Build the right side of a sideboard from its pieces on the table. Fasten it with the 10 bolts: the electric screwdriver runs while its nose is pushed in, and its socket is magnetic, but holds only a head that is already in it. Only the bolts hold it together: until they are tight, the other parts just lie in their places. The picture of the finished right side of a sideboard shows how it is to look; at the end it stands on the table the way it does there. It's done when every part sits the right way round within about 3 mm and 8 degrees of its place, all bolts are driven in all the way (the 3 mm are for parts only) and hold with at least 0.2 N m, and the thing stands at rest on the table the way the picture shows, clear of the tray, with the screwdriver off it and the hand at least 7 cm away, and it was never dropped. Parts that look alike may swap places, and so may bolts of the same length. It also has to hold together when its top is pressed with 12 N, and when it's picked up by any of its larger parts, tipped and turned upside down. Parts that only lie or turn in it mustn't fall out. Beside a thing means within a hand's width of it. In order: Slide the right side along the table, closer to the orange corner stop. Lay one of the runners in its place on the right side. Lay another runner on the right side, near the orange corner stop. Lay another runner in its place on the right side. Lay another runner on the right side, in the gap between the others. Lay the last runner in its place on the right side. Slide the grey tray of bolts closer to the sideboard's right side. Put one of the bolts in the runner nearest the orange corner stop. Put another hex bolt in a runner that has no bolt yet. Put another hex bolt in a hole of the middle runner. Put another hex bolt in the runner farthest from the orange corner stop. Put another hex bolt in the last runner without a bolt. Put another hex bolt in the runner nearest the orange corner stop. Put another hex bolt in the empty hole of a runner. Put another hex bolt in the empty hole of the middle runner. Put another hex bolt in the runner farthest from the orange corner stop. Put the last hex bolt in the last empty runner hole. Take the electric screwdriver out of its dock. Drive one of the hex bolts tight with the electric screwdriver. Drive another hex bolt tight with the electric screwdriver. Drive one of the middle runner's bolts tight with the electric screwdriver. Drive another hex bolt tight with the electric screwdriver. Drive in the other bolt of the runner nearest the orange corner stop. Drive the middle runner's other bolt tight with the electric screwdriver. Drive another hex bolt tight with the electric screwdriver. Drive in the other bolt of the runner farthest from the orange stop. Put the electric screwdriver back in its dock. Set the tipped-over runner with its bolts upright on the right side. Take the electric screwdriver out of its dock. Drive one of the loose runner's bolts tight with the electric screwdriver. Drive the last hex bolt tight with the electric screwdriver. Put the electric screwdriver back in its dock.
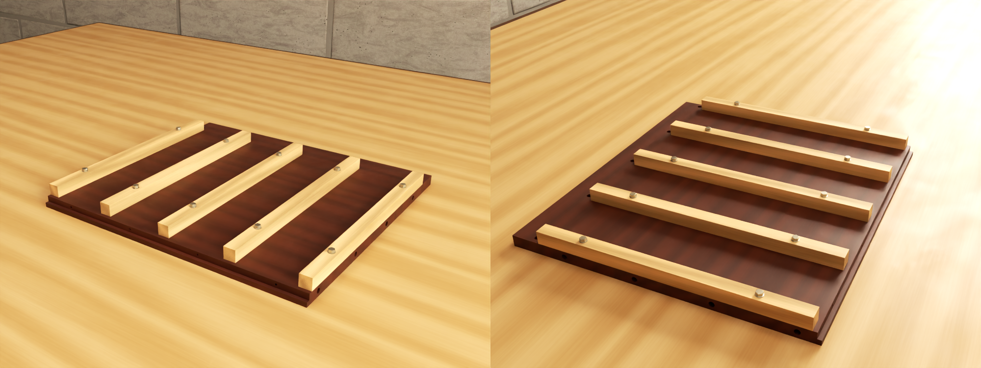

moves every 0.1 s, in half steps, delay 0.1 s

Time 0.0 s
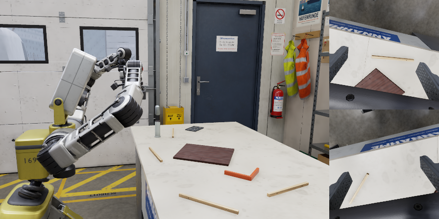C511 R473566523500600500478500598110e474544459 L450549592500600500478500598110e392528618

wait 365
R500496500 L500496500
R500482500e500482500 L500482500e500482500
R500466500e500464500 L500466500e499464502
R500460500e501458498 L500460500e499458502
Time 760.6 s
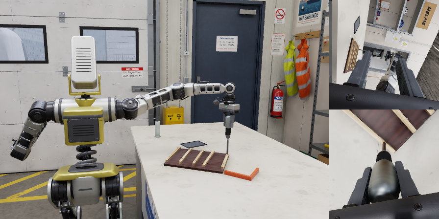C511 R591594613501600499442501582035e520546626 L369588663598500521500400500040e307624589

hold
hold
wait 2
R501506498502500501500
R501502498
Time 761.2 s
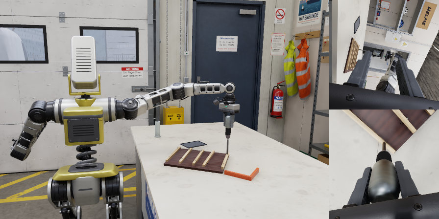C511 R591594613501600499442501582035e520546626 L369588663598500521500400500040e307624589

R500500500502496501500
R500496500502492501500
R502478501502494501500
R500456503
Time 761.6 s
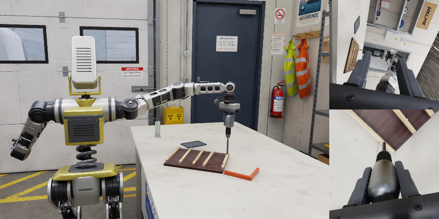C511 R592593613500600500439500579035e521545626 L369588663598500521500400500040e307624589

R490458502500496500500
R482482506500492500500
R467496515498488499500
R451498519498482499500
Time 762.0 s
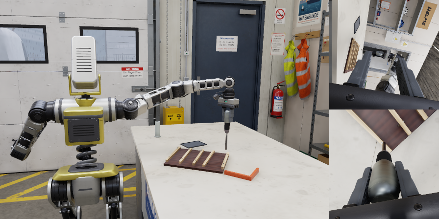C511 R589587614500600500436500577035e520542626 L369588663598500521500400500040e307624589

R435496527500474500500
R425498529500470500500
R421498531499470502500
R419498533499470502500
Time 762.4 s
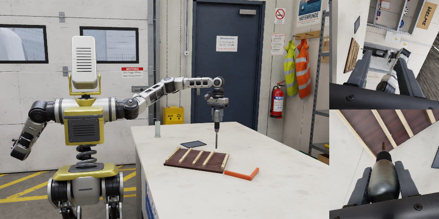C511 R574587620501600500422501562035e507538641 L369588663598500521500400500040e307624589

R428496529499472502500
R439496525502476501500
R456496519502482501500
R473496511500488500500
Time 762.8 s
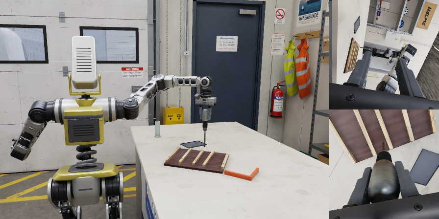C511 R559587626500600501411500545035e493535651 L369588663598500521500400500040e307624589

R485496506
hold
hold
hold
hold
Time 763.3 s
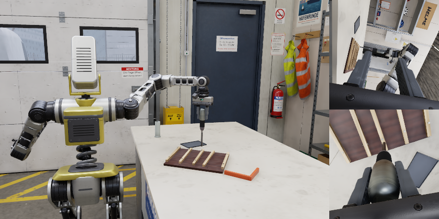C511 R557587628500600500409500542035e489534653 L369588663598500521500400500040e307624589

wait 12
R500500497
R499504494
R498506493
R498506493
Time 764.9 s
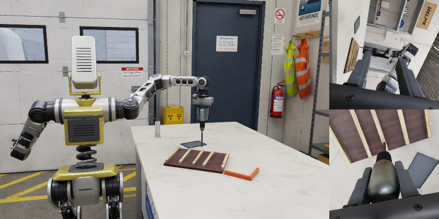C511 R557587627500600500409500542035e489535653 L369588663598500521500400500040e307624589

R498506493
R499506492499500502500
R499506494
R500506497
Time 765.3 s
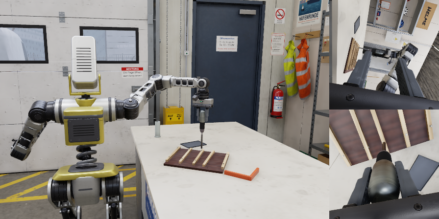C511 R556589625500600500409500542035e489535653 L369588663598500521500400500040e307624589

R500504500
R500502500
hold
R498500499
